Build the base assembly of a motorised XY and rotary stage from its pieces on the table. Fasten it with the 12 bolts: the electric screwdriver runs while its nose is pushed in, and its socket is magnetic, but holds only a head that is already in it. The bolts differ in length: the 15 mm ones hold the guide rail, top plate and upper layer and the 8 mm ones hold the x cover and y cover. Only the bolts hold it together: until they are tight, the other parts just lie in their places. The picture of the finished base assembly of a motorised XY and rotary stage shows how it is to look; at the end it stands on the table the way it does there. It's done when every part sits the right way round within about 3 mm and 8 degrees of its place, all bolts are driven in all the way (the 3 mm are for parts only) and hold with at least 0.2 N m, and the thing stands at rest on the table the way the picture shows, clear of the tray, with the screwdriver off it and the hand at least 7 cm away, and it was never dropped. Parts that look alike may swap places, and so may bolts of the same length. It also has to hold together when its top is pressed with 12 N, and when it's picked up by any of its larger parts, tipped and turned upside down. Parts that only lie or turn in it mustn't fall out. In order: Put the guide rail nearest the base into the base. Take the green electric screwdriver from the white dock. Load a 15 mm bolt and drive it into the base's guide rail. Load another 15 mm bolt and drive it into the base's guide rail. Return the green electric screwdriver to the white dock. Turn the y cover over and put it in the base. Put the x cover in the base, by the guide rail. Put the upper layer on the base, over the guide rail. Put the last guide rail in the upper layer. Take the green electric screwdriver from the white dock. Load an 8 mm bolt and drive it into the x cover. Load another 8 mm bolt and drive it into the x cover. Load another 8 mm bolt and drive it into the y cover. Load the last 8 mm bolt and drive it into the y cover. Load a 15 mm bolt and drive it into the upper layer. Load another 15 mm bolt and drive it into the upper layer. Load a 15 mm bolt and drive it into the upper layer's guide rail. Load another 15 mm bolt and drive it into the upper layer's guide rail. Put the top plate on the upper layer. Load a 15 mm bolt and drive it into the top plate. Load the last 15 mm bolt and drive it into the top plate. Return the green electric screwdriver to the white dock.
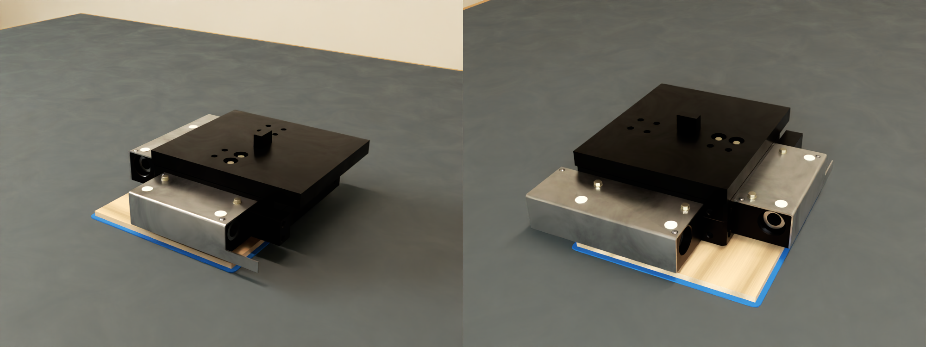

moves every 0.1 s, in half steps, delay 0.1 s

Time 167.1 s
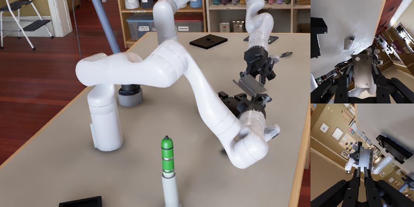C526 R562678596523504597430570514008e496612529 L566680625479542412574447458044e578584743

R501510504465492460500 L460512552538508481500e393404460
R503508501469490463500 L465510548537506484500e381414447
R501506502472490466500 L468508544535506485500e381428445
R501508504473490468500 L469508542533506485500e386442449
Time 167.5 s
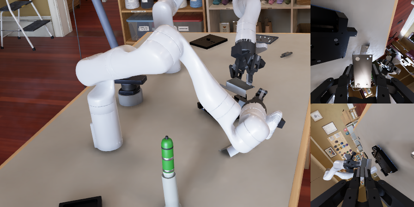C526 R563680597522522595458590488008e494602532 L557682637483569429564453439044e551561734

R503508501473488469500 L473506540532506488500e391454450
R503506503473486469500 L473504540532506488500e392464451
R501506504473486469500 L469506542532508488500e392472453
R501506502473484468500 L465506543534510487500
